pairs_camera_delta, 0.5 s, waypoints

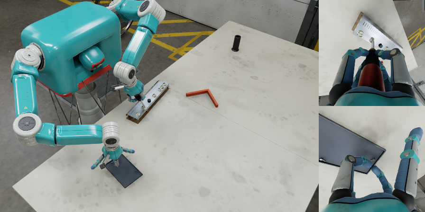R -199 236 1285, -7 62 78, -45 -72 53, 5, tips 0 -9 111, 92 0 112, 0 9 111, -92 0 112. L -100 -45 1386, 19 44 88, -78 -47 41, 22, tips 0 19 121, 18 0 122, 0 -17 121, -18 0 121. Base. Camera 1091, 0 -71 -70

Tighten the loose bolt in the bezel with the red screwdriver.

R: position x=+0 y=+0 z=+0 grip=+1 thumb thumb_x=+0 thumb_y=+0 thumb_z=-1 index index_x=+4 index_y=+0 index_z=-4 middle middle_x=+0 middle_y=+1 middle_z=-1 ring ring_x=-4 ring_y=+0 ring_z=-4 | L: position x=+11 y=-22 z=+3 rotation rx=-12.0 ry=-5.2 rz=+5.3 grip=-14 thumb thumb_x=-1 thumb_y=-22 thumb_z=-14 index index_x=-31 index_y=+3 index_z=-23 middle middle_x=-4 middle_y=+30 middle_z=-22 ring ring_x=+32 ring_y=+3 ring_z=-23 | base forward=-1 left=+0 turn_left=+0.0
